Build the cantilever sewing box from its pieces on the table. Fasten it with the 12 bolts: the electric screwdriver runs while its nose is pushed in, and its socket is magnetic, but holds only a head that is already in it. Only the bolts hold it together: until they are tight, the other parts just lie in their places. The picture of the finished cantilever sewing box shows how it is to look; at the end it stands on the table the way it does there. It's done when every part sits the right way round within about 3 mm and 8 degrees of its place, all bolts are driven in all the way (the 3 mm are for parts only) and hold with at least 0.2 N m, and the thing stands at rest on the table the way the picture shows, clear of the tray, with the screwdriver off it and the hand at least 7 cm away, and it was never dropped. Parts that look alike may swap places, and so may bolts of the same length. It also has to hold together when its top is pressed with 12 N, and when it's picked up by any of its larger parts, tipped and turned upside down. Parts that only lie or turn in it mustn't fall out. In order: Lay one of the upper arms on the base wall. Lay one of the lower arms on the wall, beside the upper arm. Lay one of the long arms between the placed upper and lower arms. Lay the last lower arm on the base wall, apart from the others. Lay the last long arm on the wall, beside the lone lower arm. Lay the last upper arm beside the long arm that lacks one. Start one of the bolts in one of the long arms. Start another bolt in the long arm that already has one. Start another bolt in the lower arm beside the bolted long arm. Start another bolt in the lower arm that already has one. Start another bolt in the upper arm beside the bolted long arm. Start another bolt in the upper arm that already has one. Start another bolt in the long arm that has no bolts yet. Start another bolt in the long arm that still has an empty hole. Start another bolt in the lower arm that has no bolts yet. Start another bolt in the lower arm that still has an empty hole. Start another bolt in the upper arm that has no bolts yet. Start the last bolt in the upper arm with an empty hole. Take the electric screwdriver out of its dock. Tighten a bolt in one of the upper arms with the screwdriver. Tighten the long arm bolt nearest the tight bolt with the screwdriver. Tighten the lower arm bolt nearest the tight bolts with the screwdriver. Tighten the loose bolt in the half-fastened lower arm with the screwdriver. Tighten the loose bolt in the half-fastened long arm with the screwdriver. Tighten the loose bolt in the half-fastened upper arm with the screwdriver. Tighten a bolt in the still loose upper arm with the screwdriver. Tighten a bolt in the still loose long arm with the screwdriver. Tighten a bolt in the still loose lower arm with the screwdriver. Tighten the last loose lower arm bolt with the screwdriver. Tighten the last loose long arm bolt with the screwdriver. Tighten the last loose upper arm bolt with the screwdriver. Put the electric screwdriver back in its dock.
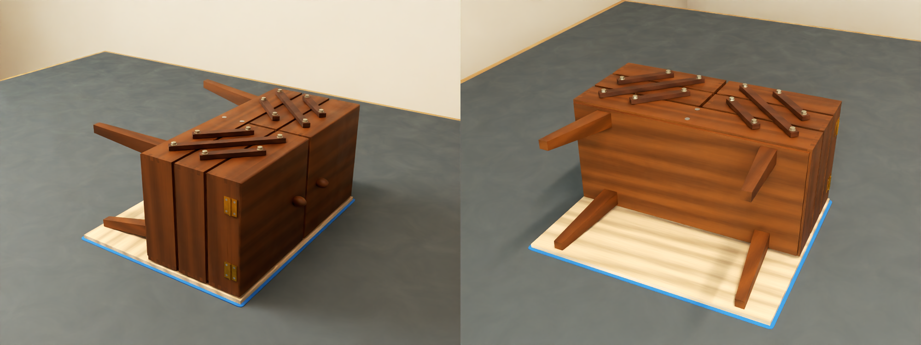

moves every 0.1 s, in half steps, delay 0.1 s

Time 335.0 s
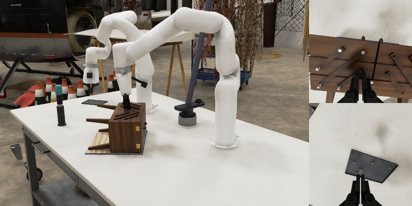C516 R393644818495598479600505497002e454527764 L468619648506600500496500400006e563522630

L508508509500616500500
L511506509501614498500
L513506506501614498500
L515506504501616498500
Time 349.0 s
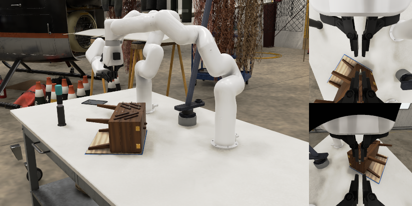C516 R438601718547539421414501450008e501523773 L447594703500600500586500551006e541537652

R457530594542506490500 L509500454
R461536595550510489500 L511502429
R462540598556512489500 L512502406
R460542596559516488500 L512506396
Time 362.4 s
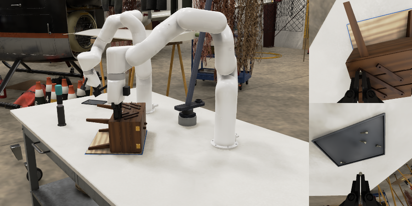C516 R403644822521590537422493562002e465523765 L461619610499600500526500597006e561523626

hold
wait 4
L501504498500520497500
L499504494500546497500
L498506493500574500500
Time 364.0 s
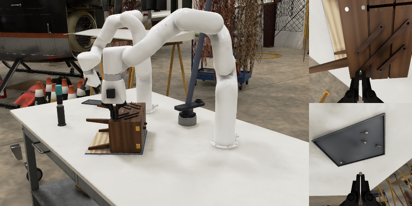C516 R403644822521590537422493562002e465523765 L457619608499600500597501477006e557524626

L492506506500616500500
L494506508499614502500
L495506509500614500500
L498506512500614500500
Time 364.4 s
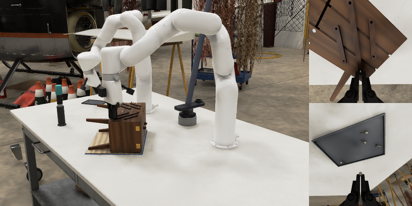C516 R403644822521590537422493562002e465523765 L455619609499600500548500412006e556524626

L501506511500614500500
L504506511500616500500
L507506511501614498500
L508506509501618498500
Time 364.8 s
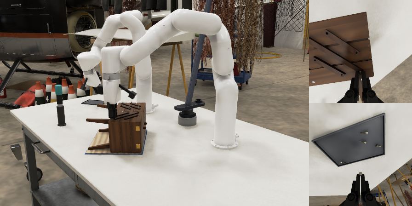C516 R403644822521590537422493562002e465523765 L455619612499600499468499405006e556524625

L509506508501616498500
L511506506501614498500
L513506503501618498500
L513506500501614498500
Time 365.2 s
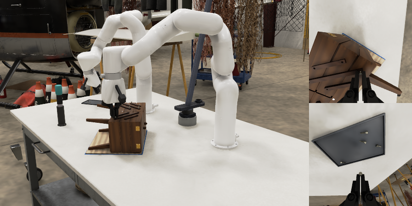C516 R403644822521590537422493562002e465523765 L457619614499600500408499461006e558524625

L514504499498614499500
L510502498498584499500
L504500498500546497500
L501498498501518498500
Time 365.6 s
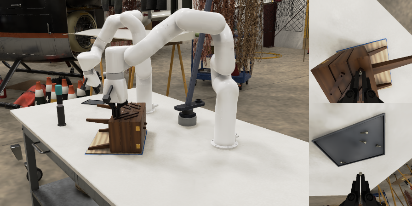C516 R403644822521590537422493562002e465523765 L459619614499600500406499535006e560523624

L498496499
hold
hold
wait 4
L500500500
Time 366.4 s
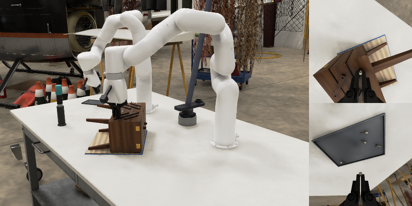C516 R403644822521590537422493562002e465523765 L459619614500600501409500542006e560523624

L503502500500508500500
L504504498500528500500
L505504497500548500500
L505504497498556499500
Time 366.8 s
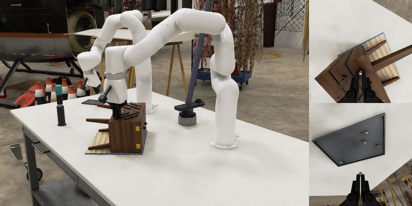C516 R403644822521590537422493562002e465523765 L459619613500600501415499553006e560523624

L505504497498558499500
L504502495500558500500
L504500495500550500514
L503500497500528500506
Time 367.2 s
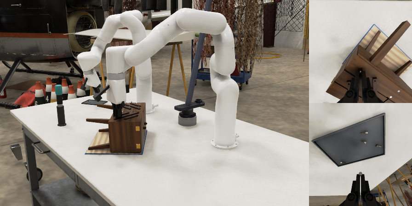C516 R403644822521590537422493562002e465523765 L460619612500600501445499583006e561523624

hold
hold
L499500502
hold
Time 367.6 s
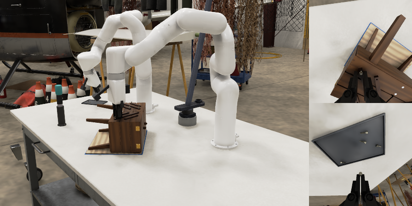C516 R403644822521590537422493562002e465523765 L461619612500600500451500587012e561523624

hold
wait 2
L500500500500502500500
hold
R500500497 L500498500500500500500
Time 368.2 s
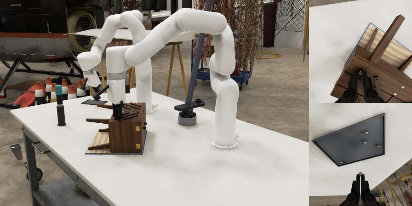C516 R403644822521590537422493562002e465523765 L460619612500600500452500588012e561523624

R501494486496498499500 L502486501500498500500
R501486470489494494500 L502470504500492500500
R503476448482490490500 L498458519500468500500
R507468428473488489500 L497460536500442500500
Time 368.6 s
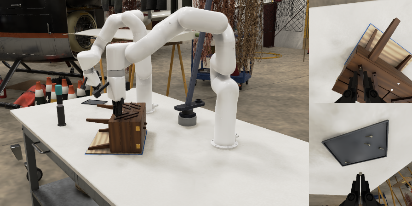C516 R404642818523592533420498560002e467522765 L461614613500600500447499585012e562522624

R513460415465484487500 L492458551500418500500
R518458409460480486500 L491458552500404500500
R522456400456478485500 L492460558501398498500
R530460400453476485500 L490460559501398498500
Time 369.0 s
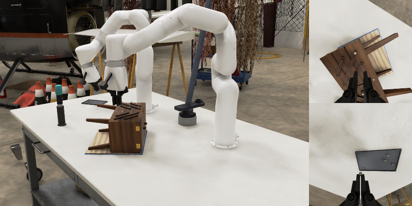C516 R406634800528595513413519547002e476521765 L459606623499600500408499539012e564522625

R531460399449474487500 L490464559498394499500
R534462401446474490500 L490468559498398499500
R536462403445474491500 L492472558500398500500
R539462405444476493500 L492472558502396501500
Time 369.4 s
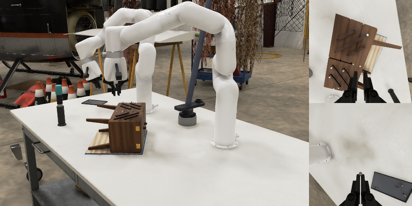C516 R413625779535592485409538519002e483520765 L457598636500600500406500465012e563522627

R539462405444476496500 L493478562501398498500
R539458405443476500500 L493478566500396500500
R539458405442478502500 L494480567500396500500
R537456407443478503500 L493482569500396500500
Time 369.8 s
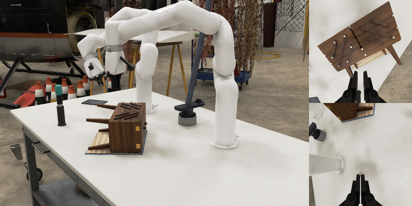C516 R421617759542581458409540486002e488520766 L455593649499600500456500410012e561523629

R536458408445480507500 L494486565500398500500e482506522
R536456405447480511500 L493486569500396500500
R535452407455482517500e548510524 L492484571500398500500
R532450410462484521500 L491492565500398500500
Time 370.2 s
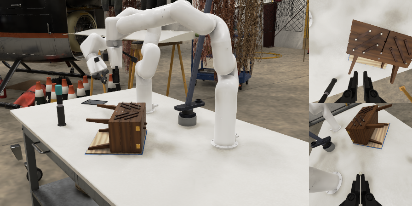C516 R429608739545564438411524460002e494521768 L454590664499600500529500404012e557524633

R534454411471486523500 L492492571500396500500
R537468417479490519500 L490488569500398500500
R539480421487494513500 L488490565500396500500
R538492431 L489492571500396500500
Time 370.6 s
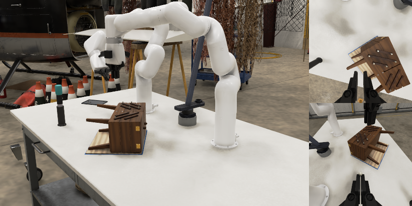C516 R436600721543558431414502449002e506525774 L452588678500600500587500451012e552527638

R534498445499500502500 L489494574500396500500
R524500461 L489494574500400500500
R517500473 L485496575500408500500
R510500485 L482498573500422500500
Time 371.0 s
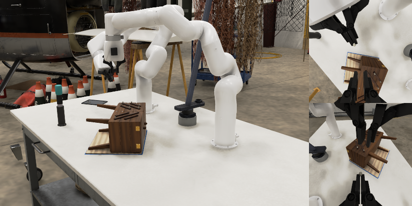C516 R442599710542558430414500448002e514528776 L450586693500600500598500522012e545532645

L478504562500450500500
R501500498 L478506546502478501500
L483506527
R500500500 L490504515500498500500
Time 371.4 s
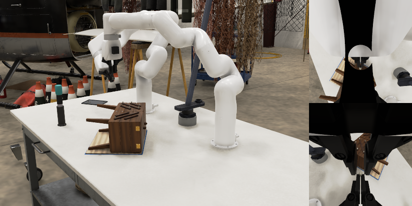C516 R443599709542558430414500449002e515529777 L445587705500600500586500551012e537540653

hold
hold
hold
hold
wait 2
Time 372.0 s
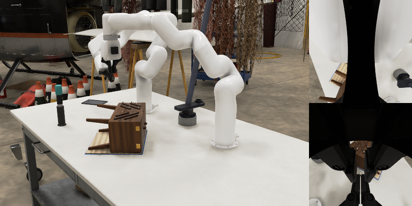C516 R443599709542558430414500449002e515529777 L445587706500600500586500551012e535543654

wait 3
L504506495
L508514491
L509518486
L509520486
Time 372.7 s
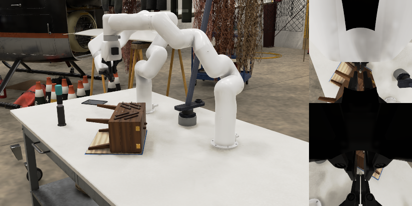C516 R443599709542558430414500449002e515529777 L445589705500600500586500551012e537541653

L507516488
L505514491
L501512496
L501510498
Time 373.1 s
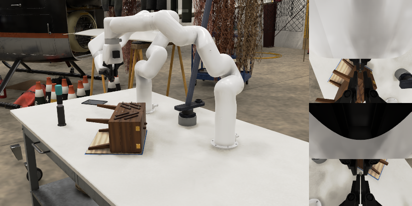C516 R443599709542558430414500449002e515529777 L447592703500600500586500551012e540538651

L500506500
L500504500
hold
L500504500500500500488
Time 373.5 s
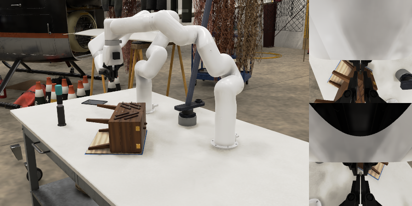C516 R443599709542558430414500449002e515529777 L447594703500600500586500551012e540538651

L500502500
hold
hold
hold
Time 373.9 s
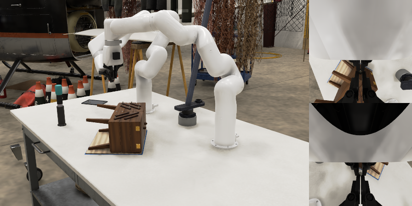C516 R443599709542558430414500449002e515529777 L447594703500600500586500551006e540537651

hold
L500502500
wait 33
R500498500500500500514
R500498500500500500503
R499500502
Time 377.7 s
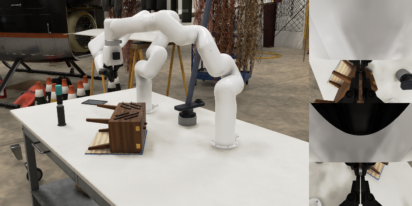C516 R443599709542558430414500449002e515529777 L447594703500600500586500551006e540537651

R494500511
R487502525
R474502548
R463506565503500503500
